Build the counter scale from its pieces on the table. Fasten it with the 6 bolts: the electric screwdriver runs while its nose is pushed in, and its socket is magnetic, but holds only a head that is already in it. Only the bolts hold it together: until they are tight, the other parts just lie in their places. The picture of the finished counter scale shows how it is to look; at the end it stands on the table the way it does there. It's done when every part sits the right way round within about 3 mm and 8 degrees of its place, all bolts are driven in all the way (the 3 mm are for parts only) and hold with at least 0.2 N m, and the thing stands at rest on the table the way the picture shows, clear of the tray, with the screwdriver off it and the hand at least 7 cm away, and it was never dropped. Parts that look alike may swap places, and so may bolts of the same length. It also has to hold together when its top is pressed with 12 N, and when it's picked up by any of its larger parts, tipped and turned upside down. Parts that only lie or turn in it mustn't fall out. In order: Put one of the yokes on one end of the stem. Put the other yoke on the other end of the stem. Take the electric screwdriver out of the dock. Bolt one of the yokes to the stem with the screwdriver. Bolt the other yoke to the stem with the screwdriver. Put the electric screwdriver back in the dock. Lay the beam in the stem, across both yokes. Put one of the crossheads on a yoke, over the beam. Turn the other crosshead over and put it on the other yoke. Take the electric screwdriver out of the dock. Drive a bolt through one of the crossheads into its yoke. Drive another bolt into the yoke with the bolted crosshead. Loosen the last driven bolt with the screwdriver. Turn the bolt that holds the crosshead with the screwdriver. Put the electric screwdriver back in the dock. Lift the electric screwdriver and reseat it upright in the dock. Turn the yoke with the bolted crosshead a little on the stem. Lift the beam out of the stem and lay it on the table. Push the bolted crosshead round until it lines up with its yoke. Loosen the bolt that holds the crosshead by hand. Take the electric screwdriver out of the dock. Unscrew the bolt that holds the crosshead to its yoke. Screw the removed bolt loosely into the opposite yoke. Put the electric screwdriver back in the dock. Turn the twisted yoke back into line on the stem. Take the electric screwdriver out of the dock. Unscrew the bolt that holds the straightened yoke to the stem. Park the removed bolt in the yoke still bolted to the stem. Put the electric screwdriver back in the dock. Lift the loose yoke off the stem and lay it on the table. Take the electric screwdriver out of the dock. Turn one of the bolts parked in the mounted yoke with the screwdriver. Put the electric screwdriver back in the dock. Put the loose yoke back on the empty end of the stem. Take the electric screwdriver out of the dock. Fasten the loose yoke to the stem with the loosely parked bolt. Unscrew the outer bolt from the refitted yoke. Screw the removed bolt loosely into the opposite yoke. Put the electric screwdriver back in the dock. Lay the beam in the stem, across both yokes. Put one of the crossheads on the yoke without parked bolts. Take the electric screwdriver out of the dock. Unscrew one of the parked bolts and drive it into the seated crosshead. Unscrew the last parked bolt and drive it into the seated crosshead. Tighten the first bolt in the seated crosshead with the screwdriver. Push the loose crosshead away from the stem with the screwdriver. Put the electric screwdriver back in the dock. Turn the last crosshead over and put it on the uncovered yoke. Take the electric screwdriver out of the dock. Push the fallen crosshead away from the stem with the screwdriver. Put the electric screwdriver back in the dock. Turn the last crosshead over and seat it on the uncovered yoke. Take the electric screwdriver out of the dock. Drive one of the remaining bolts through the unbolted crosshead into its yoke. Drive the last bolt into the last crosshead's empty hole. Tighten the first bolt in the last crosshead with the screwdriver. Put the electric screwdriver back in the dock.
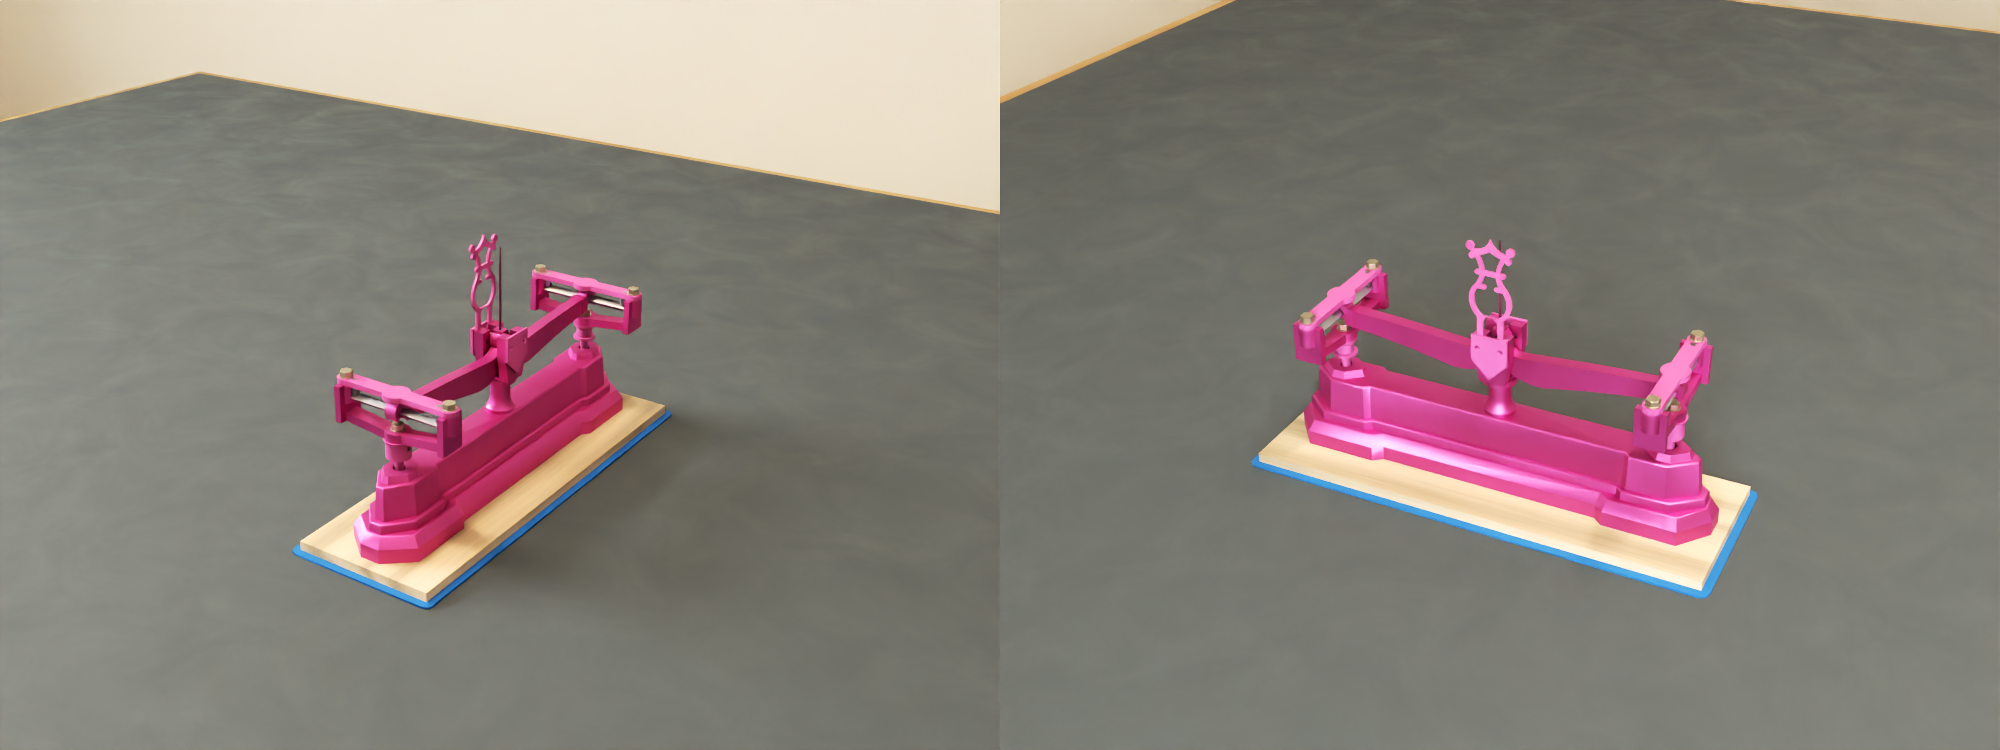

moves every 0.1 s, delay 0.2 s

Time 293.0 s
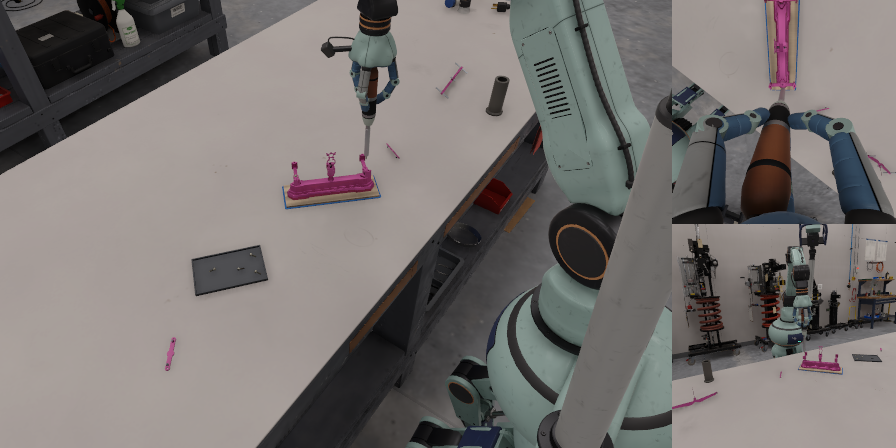C546 R515653481498600497534503594021t500473645i512506642m486507642e556557413

Rt499529485
Rt499529484
Rt499529484
R500500499t499529484
R500501499t499529485
R500503499t499529485
R499504499t499529484
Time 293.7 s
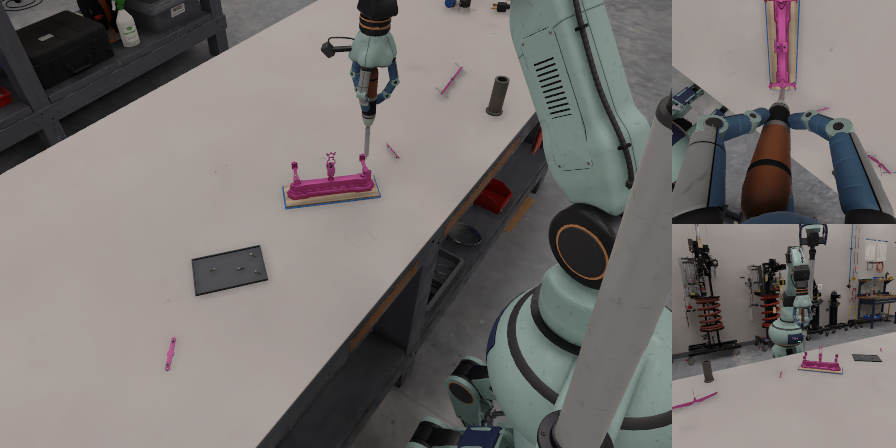C546 R515653481498600497534503594021t500473645i512506642m486507642e556557413

R499504498t499529484
R500504497t499529484
R500504498t499529485
R499504499t499529485
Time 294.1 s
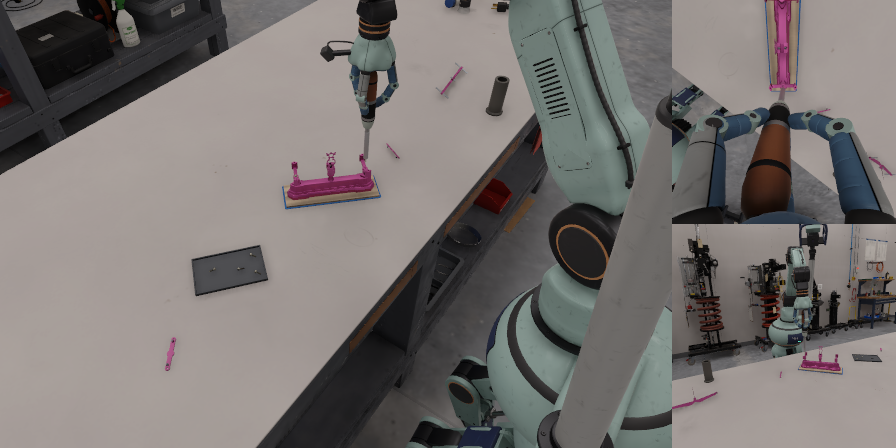C546 R514655481498600497534503594021t500473645i512506642m486507642e556557413

R499504499t499529484
R500503499t499529484
R501503500t499529484
R501504500t499529485
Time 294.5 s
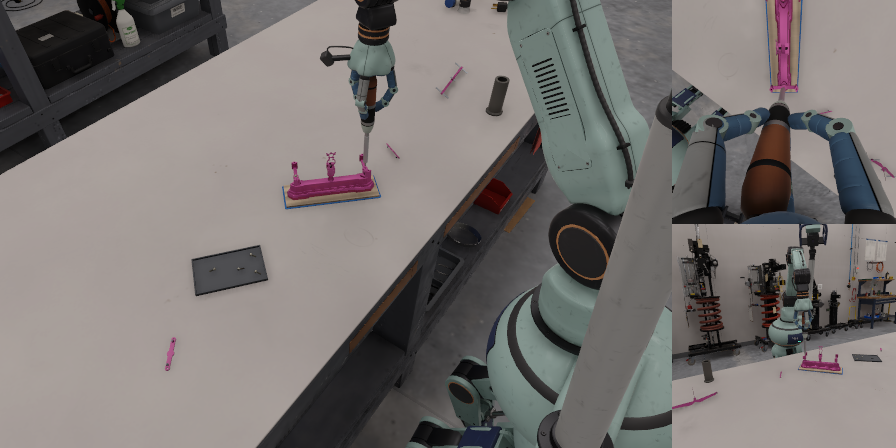C546 R514657480498600497534503594021t500473645i512506642m486507642e556557414

R500504500t499529485
R499503500t499529484
R500499500t498529485m524475477
Rt498528485m523475477
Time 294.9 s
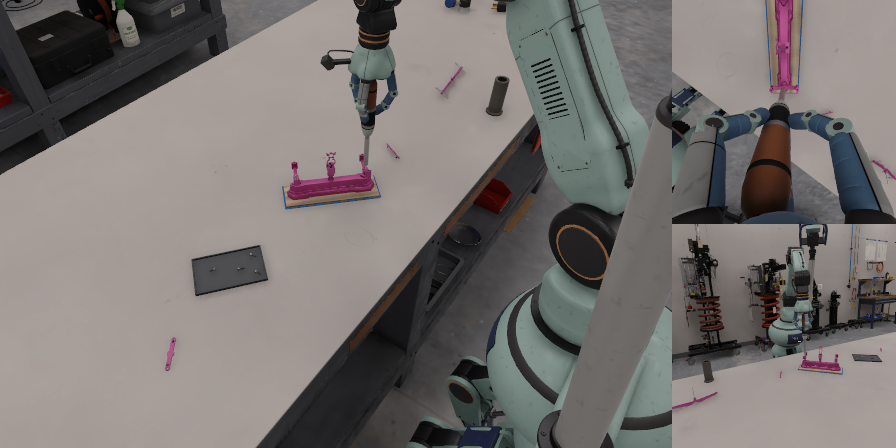C546 R514659480498600497534503594021t500473645i512506642m486507642e555558414

Rt499529484m525474475
Rt499530484
Rt499529484
Rt498529485m524475476
Rt499529485
Rt499529484m525474475
Rt499529484
Rt499529484
Rt499529485
Rt499529485
Rt499529485
Rt499529484
Rt499529484
Rt499529484
Rt499529485
Rt499529485
Rt499529485
Rt499529484
Rt499529484
Rt499529484
Rt499529485
Rt499529485m524475476
Rt499529485
R500498500t499529484m525474475
R500497501t499529484
R500497501t499529484
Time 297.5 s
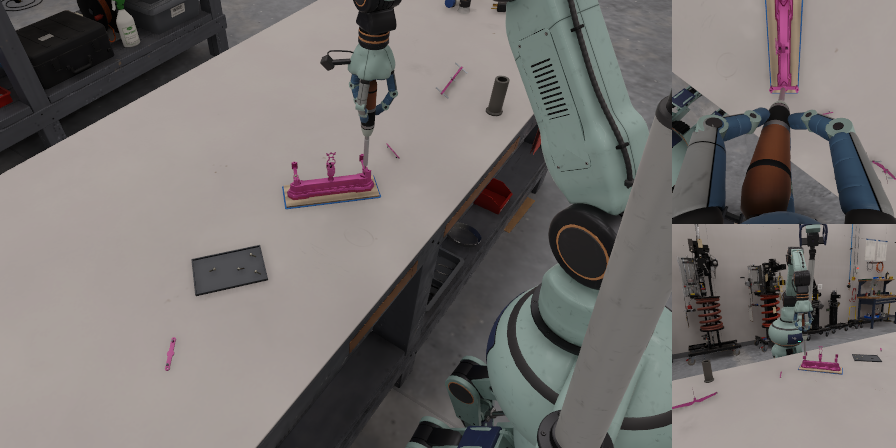C546 R514659480498600497534503594021t500473645i512506642m486507642e555558414

R500498501t499529485m524475476
R500500501t499529485
R500502501t499529484m525474475
R500502500t499529484
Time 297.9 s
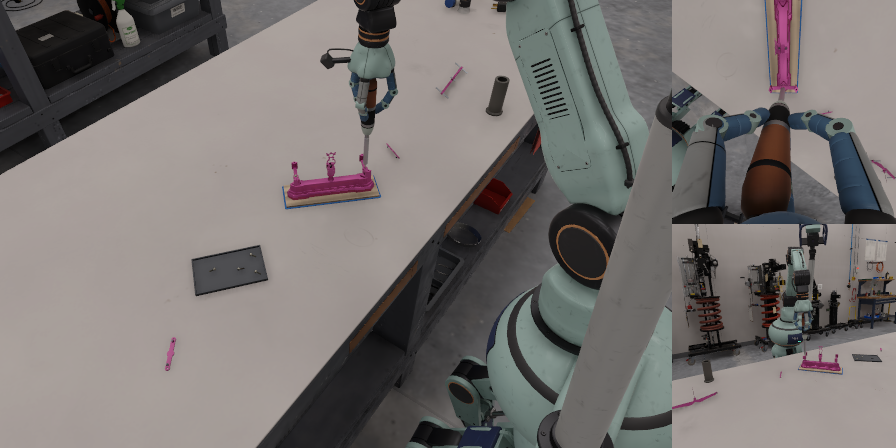C546 R514658481498600497534503594021t500473645i512506642m486507642e555558414

R500502500t499529484
R500502500t499529485m524475476
R500502500t499529485
R500502500t499529484m525474475
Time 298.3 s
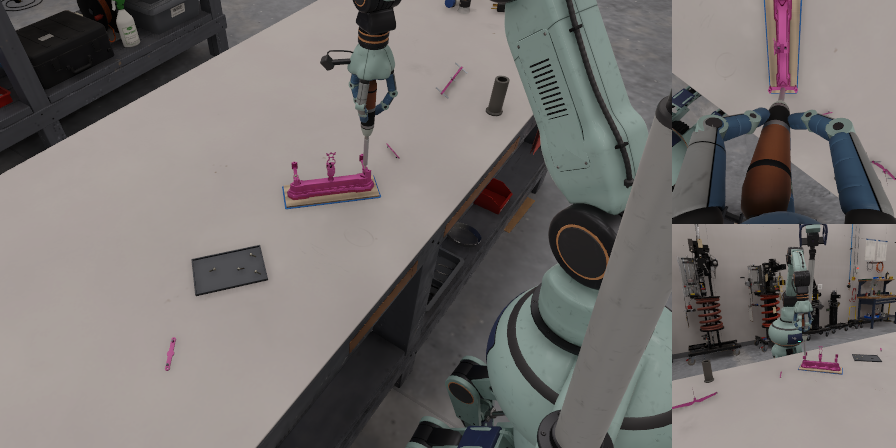C546 R514659481498600497534504594021t500473645i512506642m486507642e555559415

R500502500t499529484
R500499500t499529484m524475476
Rt499528485m524475477
Rt499529484m525474475
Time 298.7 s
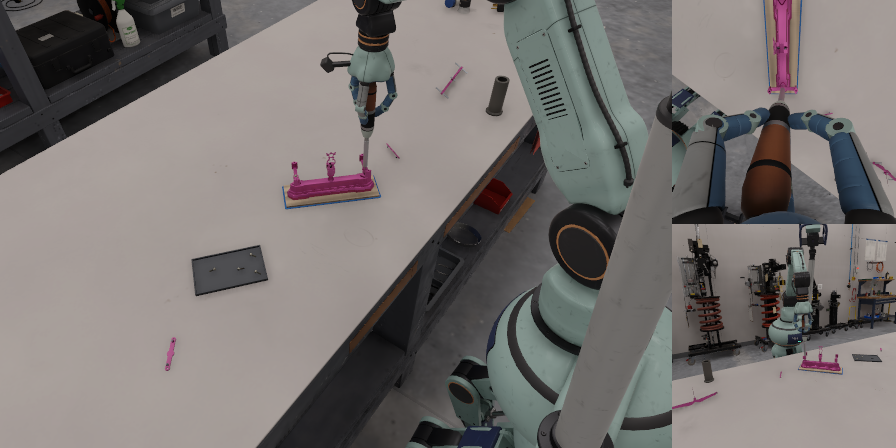C546 R514660481498600497534504594022t500473645i512506642m486507642e555559415

Rt499529484
Rt499529484
Rt499529485m524475476
Rt499529485
Rt499529484
Rt499529484m525474475
Rt499529484
Rt499529485
Rt499529485m524475476
Rt499529485
Rt499529484
Rt499529484m525474475
Rt499529484
Rt499529485
Rt499529485m524475476
Rt499529485
Rt499529484
Rt499529484m525474475
Rt499529484
Rt499529485m524475476
Rt499529485
Rt499529484
Rt499529484m525474475
Rt499529484
R500498499t499529485m524475476
R500497499t499529485
R500497500t499529484
R500498500t499529484m525474475
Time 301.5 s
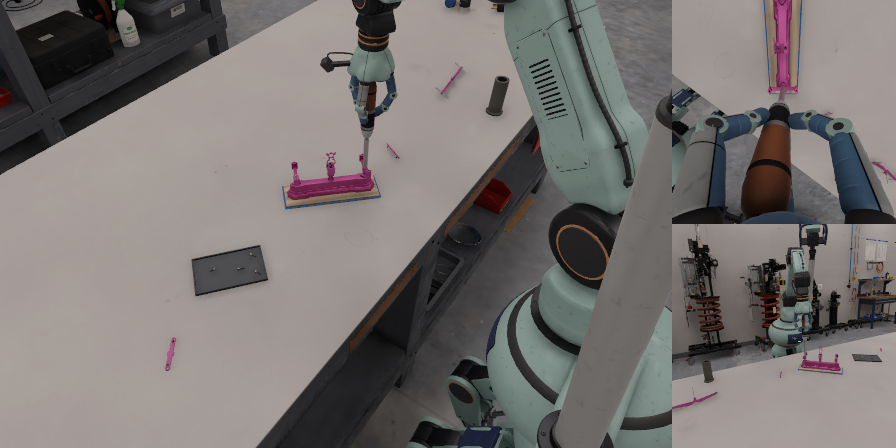C546 R514660481498600497534503594022t500473645i512506642m486507642e555559415

Rt499529484
R500501499t499529484
R500502499t499529485m524475476
R500502500t499529485
R500501500t499529484
